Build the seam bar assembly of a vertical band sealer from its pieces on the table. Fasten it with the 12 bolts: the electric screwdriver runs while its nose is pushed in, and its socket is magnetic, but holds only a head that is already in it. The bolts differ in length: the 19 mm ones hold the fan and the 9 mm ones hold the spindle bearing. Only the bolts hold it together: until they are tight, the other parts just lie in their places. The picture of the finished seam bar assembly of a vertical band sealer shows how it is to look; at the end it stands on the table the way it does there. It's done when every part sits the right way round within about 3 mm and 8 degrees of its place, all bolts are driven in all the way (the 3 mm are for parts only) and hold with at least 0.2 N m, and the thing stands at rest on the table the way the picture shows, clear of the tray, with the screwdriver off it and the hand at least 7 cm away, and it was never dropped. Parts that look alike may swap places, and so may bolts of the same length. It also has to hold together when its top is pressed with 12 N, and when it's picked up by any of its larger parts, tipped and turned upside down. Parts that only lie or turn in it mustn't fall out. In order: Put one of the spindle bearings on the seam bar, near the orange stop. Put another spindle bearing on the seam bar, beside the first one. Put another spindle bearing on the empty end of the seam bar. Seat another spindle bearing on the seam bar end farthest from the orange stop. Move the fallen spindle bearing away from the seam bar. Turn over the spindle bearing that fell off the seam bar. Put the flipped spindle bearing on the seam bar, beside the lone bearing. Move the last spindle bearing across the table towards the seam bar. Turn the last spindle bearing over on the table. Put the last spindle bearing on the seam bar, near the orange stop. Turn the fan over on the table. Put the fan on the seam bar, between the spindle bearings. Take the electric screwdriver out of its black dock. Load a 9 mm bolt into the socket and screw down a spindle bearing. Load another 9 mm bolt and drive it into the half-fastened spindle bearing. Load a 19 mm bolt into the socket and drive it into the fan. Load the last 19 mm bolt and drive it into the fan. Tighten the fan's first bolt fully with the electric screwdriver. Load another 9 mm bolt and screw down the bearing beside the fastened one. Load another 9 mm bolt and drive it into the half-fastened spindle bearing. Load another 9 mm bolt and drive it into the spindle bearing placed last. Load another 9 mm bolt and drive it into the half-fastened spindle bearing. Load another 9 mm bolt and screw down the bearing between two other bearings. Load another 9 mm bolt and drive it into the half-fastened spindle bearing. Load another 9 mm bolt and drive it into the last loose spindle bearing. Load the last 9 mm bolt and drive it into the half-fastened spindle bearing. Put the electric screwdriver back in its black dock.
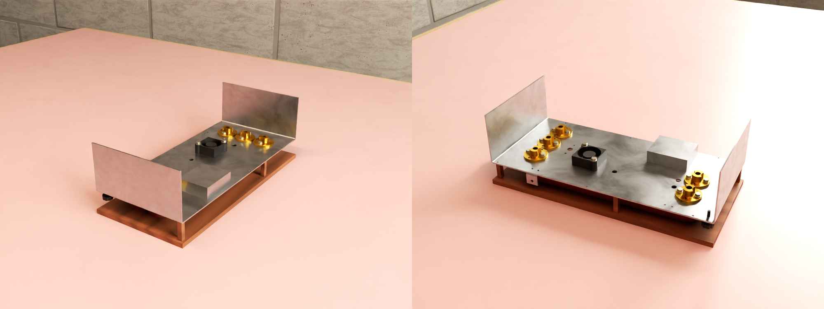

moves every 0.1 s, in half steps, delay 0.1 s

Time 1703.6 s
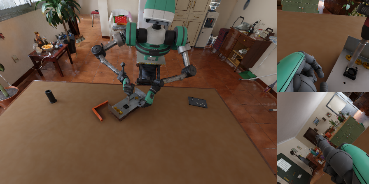C542 R514629396588491453452489413000t567594580i522538570m505532559r489531558l472540570e429626502 L518678407429570499498499600002t518465606i518440608m506457574r490460566l479461559e623645479

hold
hold
hold
hold
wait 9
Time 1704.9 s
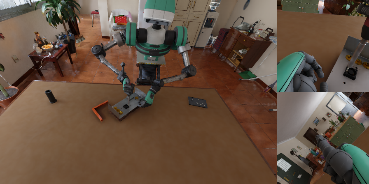C542 R514629396588491453452489413000t567594580i522538570m505532559r489531558l472540570e429626502 L518678407429570499498499600002t518465606i518440608m506457574r490460566l479461559e623645479

hold
hold
hold
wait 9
R501502503
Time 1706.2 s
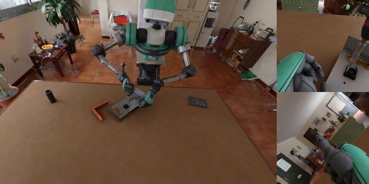C542 R514629396588491453452489413000t567594580i522538570m505532559r489531558l472540570e429626502 L518678407429570499498499600002t518465606i518440608m506457574r490460566l479461559e623645479

R501504503
R501504503
R500504500
hold
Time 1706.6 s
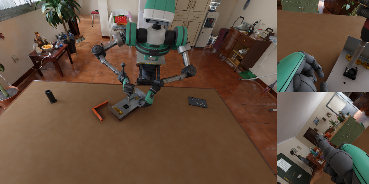C542 R514630397588491453452489413000t567594580i522538570m505532559r489531558l472540570e429627502 L518678407429570499498499600002t518465606i518440608m506457574r490460566l479461559e623645479

R499502502
R499502502
R499504502
R500504500
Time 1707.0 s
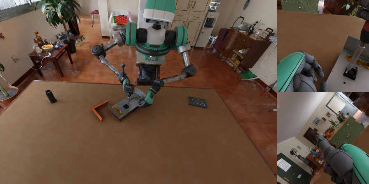C542 R514631397588491453452489413000t567594580i522538570m505532559r489531558l472540570e429627502 L518678407429570499498499600002t518465606i518440608m506457574r490460566l479461559e623645479

hold
R500500500
hold
hold
hold
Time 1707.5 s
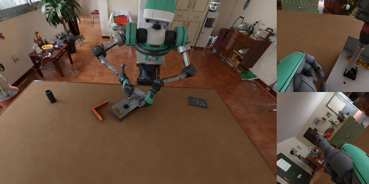C542 R514632397588491453452489413000t567594580i522538570m505532559r489531558l472540570e430627502 L518678407429570499498499600002t518465606i518440608m506457574r490460566l479461559e623645479

hold
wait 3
R500502500
R500506500
R500508500
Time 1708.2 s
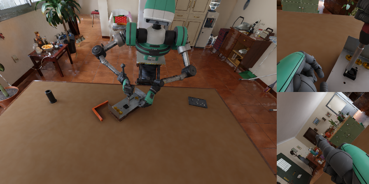C542 R514632396588491453452488413000t567594580i522538570m505532559r489531558l472540570e430627502 L518678407429570499498499600002t518465606i518440608m506457574r490460566l479461559e623645479

R500506500
R500504500
R500504500
R502504501
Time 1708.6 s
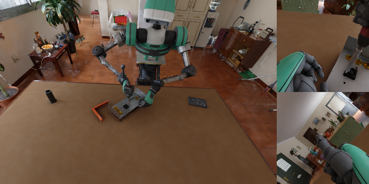C542 R514633396588491453452489413000t567594580i522538570m505532559r489531558l472540570e430628502 L518678407429570499498499600002t518465606i518440608m506457574r490460566l479461559e623645479

R502504501
R502502501
hold
hold
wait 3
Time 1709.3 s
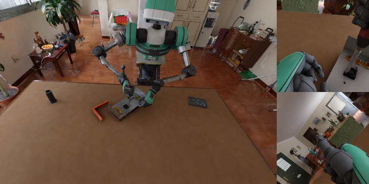C542 R514634396588492453452488413000t567594580i522538570m505532559r489531558l472540570e430629502 L518678407429570499498499600002t518465606i518440608m506457574r490460566l479461559e623645479

hold
hold
hold
hold
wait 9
